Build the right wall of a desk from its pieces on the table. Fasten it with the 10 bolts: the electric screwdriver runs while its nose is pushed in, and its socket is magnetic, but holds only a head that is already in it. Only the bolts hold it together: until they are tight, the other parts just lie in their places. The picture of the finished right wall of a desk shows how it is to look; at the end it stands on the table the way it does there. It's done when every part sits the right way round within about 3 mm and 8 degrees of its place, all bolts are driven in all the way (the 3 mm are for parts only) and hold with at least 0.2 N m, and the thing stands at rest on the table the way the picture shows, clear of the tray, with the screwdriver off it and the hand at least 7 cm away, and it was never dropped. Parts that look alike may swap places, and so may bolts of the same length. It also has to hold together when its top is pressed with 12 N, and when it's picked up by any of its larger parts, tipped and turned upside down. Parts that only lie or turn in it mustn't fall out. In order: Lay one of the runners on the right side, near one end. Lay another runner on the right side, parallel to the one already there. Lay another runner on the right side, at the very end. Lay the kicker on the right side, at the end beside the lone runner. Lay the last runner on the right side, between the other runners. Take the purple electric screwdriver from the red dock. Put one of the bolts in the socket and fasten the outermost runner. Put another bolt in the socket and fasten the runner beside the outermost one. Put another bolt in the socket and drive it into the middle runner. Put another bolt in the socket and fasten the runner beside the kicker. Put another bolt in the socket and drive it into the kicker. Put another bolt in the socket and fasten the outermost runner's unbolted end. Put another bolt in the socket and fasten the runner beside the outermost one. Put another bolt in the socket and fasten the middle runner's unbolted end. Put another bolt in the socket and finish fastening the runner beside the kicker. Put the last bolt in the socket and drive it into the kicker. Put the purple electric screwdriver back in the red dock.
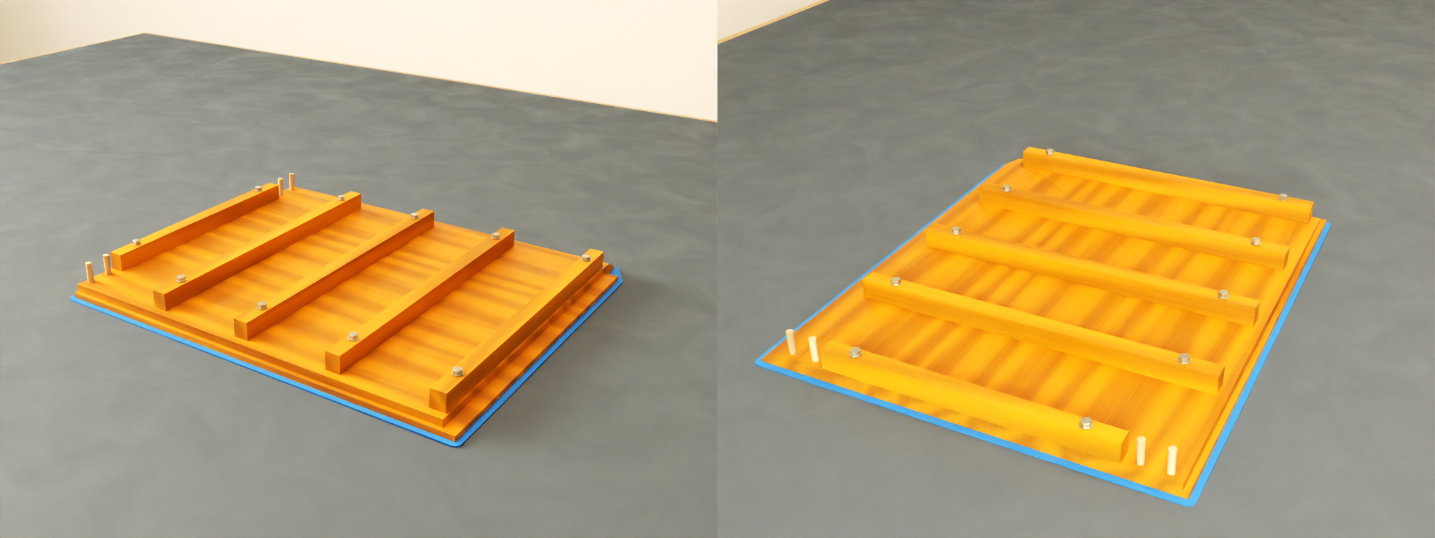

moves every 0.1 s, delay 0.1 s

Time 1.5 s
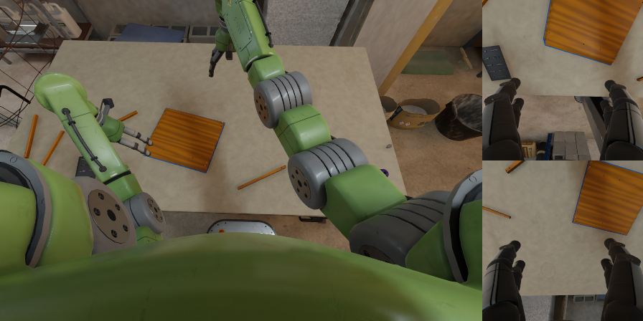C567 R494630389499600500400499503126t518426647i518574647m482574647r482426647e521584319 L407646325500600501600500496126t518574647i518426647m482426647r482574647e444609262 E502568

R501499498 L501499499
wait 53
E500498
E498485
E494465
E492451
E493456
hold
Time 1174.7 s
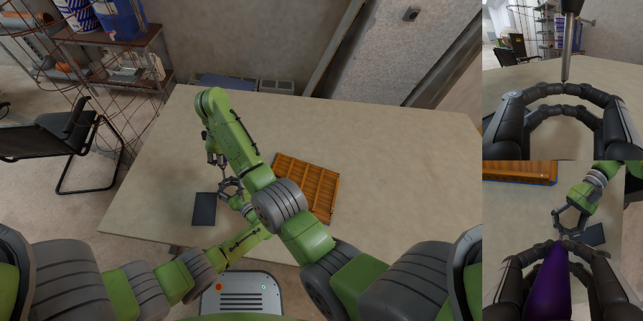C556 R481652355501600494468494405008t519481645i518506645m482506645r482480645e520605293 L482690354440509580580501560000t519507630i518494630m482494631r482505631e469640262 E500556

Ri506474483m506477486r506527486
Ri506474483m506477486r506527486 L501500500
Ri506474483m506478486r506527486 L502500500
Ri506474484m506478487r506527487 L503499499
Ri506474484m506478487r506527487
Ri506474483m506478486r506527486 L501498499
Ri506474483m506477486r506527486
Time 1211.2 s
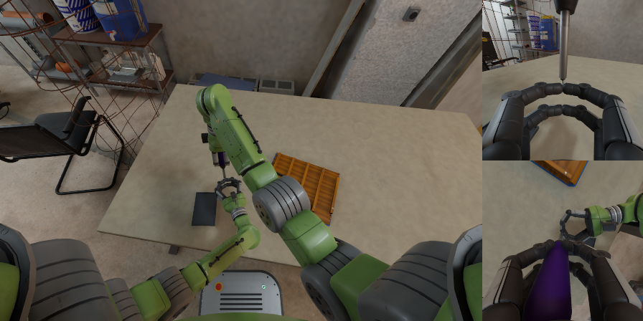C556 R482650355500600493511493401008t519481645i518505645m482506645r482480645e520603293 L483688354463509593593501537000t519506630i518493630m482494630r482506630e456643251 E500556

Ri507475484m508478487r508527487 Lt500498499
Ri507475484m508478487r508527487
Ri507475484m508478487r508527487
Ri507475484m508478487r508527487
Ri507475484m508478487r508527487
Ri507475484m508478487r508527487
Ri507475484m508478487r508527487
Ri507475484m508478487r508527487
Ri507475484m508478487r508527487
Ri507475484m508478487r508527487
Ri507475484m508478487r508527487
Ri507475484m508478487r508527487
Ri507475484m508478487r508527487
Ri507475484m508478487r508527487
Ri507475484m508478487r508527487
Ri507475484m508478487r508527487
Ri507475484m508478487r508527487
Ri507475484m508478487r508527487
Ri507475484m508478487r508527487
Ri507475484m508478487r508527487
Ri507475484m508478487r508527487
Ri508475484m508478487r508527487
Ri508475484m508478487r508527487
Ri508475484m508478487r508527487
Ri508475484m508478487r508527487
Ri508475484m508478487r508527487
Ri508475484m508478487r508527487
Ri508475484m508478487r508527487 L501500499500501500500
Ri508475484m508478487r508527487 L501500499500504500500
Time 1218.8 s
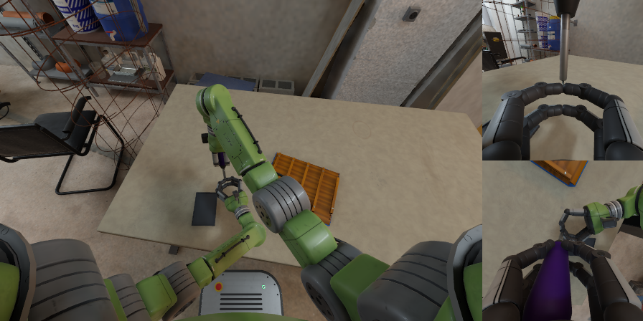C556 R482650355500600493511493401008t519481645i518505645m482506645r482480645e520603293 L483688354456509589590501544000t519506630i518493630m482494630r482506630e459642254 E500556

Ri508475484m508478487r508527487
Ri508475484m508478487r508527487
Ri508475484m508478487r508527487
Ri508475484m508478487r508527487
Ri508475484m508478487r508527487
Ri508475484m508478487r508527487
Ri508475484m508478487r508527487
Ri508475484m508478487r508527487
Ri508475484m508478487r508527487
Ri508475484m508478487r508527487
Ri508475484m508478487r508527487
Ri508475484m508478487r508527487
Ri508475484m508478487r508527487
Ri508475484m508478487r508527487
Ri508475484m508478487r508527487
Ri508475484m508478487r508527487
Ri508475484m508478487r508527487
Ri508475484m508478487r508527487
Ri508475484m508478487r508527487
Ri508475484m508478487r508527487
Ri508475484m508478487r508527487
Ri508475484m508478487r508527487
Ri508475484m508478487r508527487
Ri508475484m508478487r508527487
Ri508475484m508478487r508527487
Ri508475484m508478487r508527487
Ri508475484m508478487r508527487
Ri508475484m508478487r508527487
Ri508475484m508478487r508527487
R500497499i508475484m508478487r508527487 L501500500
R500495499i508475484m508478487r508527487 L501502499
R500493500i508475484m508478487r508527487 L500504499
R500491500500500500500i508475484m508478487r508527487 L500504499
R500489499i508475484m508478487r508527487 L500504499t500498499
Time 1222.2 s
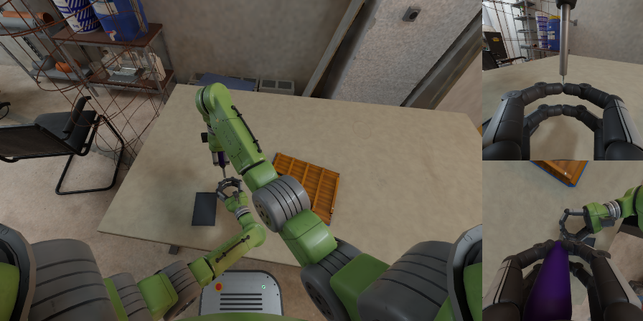C556 R482649355501600492511492401008t519481645i518505645m482506645r482480645e520602293 L483689354456509589590501544000t519507630i518493630m482494630r482506630e460642255 E500556

R508490498i508475484m508478487r508527487 L495504498497502499500t500499500i500502499m500503499r500497499
R521492498i508475484m508478487r508527487 L486503499492505497500t500502501i500498501m500499500r500502500
R535494499i508475484m508478487r508527487 L477500499486507494500t500507501i500492501m500493500r500507500
R545493499i508475484m508478487r508527487 L471497499482509492500t500504501i500495501m500496500r500504500
R551496498i508475484m508478487r508527487 L468493498481507490500t500505501i500495501m500495500r500505500
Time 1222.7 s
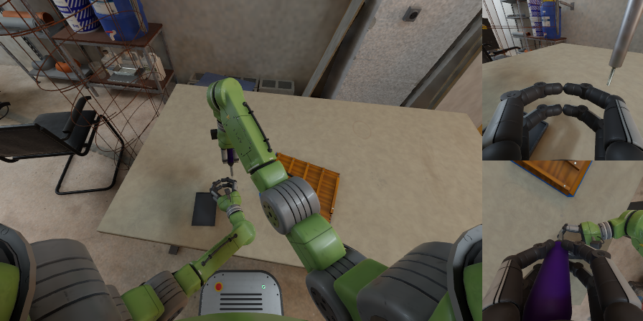C556 R492645355500600493511493401008t519481645i518505645m482506645r482480645e524601291 L476691354463525590593502538003t519510630i518491630m482491631r482509631e452642249 E500556

R554501497i508475484m508478487r508527487 L467488498480504489500t500503500i500497500m500496500r500504500
R554506498i508475484m508478487r508527487 L467484500480501488500i500497500
R553508500i508475484m508478487r508527487 L466483501480498488500
R551508501i508475484m508478487r508527487 L467482501479496488500
R551509501i508475484m508478487r508527487 L468482502478496489500
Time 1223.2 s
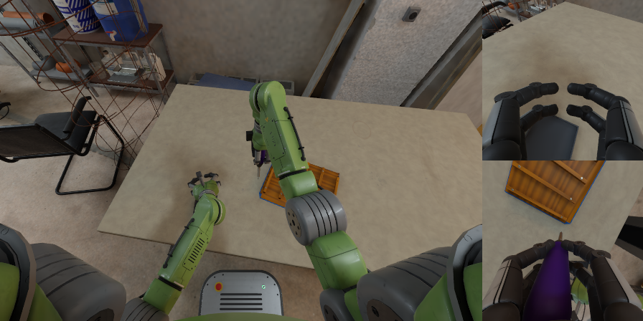C556 R519648355500600493511493401008t519481645i518505645m482506645r482480645e537603286 L458686354475562575593495535011t519514631i518486630m482486631r482514631e445636236 E500556

R551510501i508475484m508478487r508527487 L468482502478496489500e511493524
R552508502i508475484m508478487r508527487 L466482502478495489500
R553506502i508475484m508478487r508527487e517499498 L465483502477495490500
R554506500i508475484m508478487r508527487 L466485502477494490500e498485550
R554506499501500499500i508475484m508478487r508527487 L467485502477494491500
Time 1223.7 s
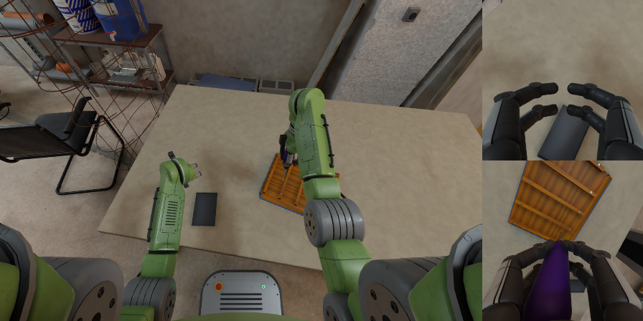C556 R546654356500600492511492401008t519481645i518505645m482506645r482480645e547606283 L441680355486589544589492545011t519514631i518486631m482486631r482514631e449632248 E500556

R553505499501500500500i508475484m508478487r508527487 L467487501476494491500
R552501501502500500500i508475484m508478487r508527487 L469484502477494492500
R551502501i508475484m508478487r508527487 L473485501479494493500
R551503501i508475484m508478487r508527487 L481488501484495495500
R551500501502500500500i508475484m508478487r508527487 L491493500491497498500
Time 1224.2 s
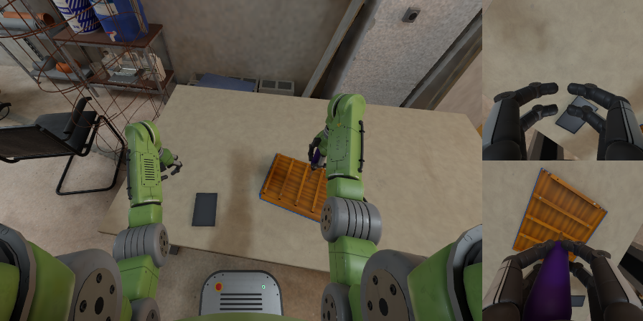C556 R574657357499600494511494401008t519481645i518505645m482506645r482480645e556606283 L425673355498600507583498555011t519514631i518486631m482486631r482514631e443622274 E500556

R552499500i508475484m508478487r508527487
R552498500502500500500i508475484m508478487r508527487 L500498498499500500500
R550499500i508475484m508478487r508527487
R547499501502500499500i508475484m508478487r508527487
R536501501i508475484m508478487r508527487
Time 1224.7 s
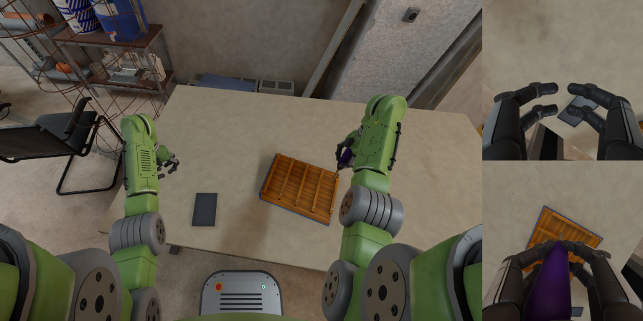C556 R600658358498600496511496401008t519481645i518505645m482506645r482480645e567605288 L424671355499600502583500557011t519514631i518486631m482486631r482514631e441618279 E500556

R522504501i508475484m508478487r508527487
R510504500i508475484m508478487r508527487
Ri508475484m508478487r508527487
Ri508475484m508478487r508527487
Ri508475484m508478487r508527487
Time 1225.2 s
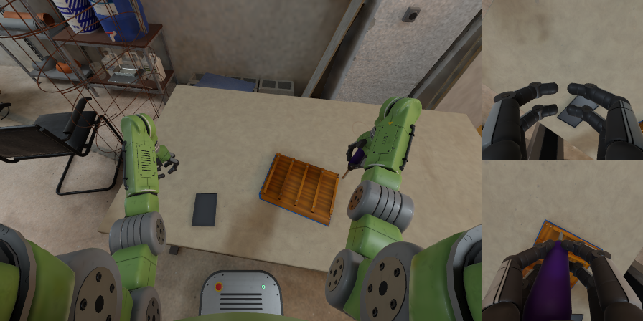C556 R609660358499600497511497401008t519481645i518505645m482506645r482480645e573604290 L424672355499600501582500557011t519514631i518486631m482486631r482514631e441618279 E500556

Ri508475484m508478487r508527487
Ri508475484m508478487r508527487
Ri508475484m508478487r508527487
R499500499i508475484m508478487r508527487
R499503499i508475484m508478487r508527487
R498506499i508475484m508478487r508527487
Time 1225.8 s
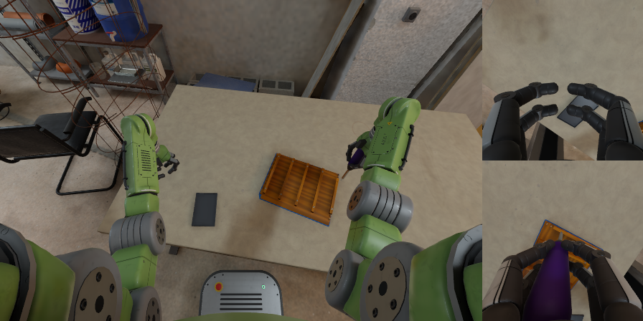C556 R609660358499600497511497401008t519481645i518505645m482506645r482480645e573604290 L424672355499600501582500557011t519514631i518486631m482486631r482514631e441618279 E500556

R499507498i508475484m508478487r508527487
R499506498i508475484m508478487r508527487
R500505498i508475484m508478487r508527487
R499503499i508475484m508478487r508527487
R499502499501500500500i508475484m508478487r508527487
